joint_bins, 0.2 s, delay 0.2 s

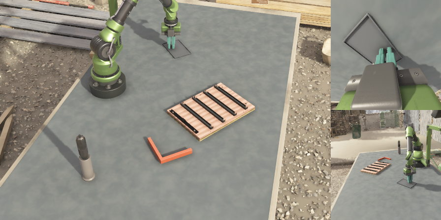R joints -50 38 19 102 -30 50 139, 191 388 20, 0 0 -100, -97 -26 0, 10. Camera 716 -1380 1203, -23 71 -66, 96 29 -2

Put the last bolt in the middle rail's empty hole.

129 125 128 128 128 131 126 27
